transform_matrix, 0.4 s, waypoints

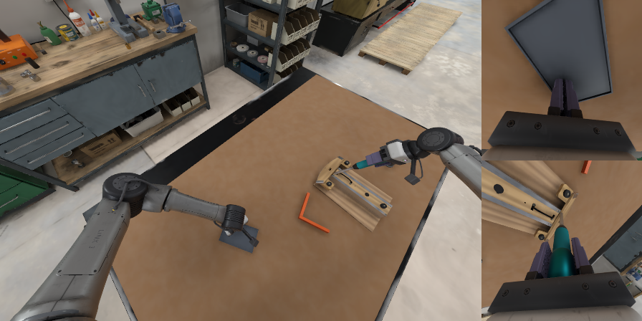R 538 -513 224, 15 39 -91, -3 92 39, 34. L 333 24 20, 0 0 -100, -59 81 0, 3. Base. Head 0 60. Camera 227 0 763, 50 0 -87, 0 -100 0
right matrix: -0.988 -0.027 0.150 0.538 0.034 0.921 0.389 -0.513 -0.149 0.390 -0.909 0.224; gripper: 0.034
left matrix: -0.810 -0.587 -0.001 0.333 -0.587 0.810 -0.002 0.024 0.002 -0.002 -1.000 0.020; gripper: 0.003
base: 0.000 0.000 0.000
head: 0.001 1.046

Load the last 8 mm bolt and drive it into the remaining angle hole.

right matrix: -0.988 -0.027 0.151 0.538 0.034 0.920 0.390 -0.514 -0.149 0.391 -0.908 0.225; gripper: 0.000
left matrix: -0.794 -0.608 -0.001 0.333 -0.608 0.794 -0.002 0.022 0.002 -0.001 -1.000 0.027; gripper: 0.005
